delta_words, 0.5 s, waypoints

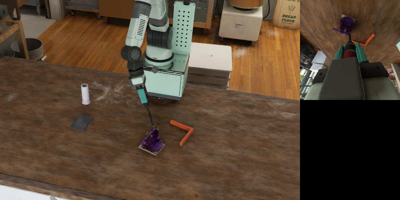R 2 980 1344, 28 94 -19, 8 18 98, 37. Camera 1228, 2 59 81, 100 -3 0

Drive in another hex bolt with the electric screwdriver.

R right 48 up 15 near 30 tipaway 8 cw 1 tipleft 12 close 37
